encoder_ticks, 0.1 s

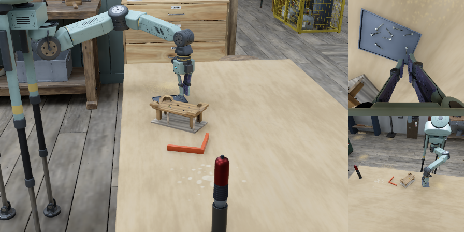R joints -28 106 105 74 70 81 -164, 836 -88 50, 0 0 -100, 85 52 0, 10. Torso joints 588. Base. Camera 704 -1945 760, 4 91 -41, 100 -5 0
1735,3259,3240,2889,2843,2968,178,10,588,0,0,2048

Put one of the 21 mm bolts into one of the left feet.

1725,3259,3240,2902,2844,2963,177,10,588,0,0,2048
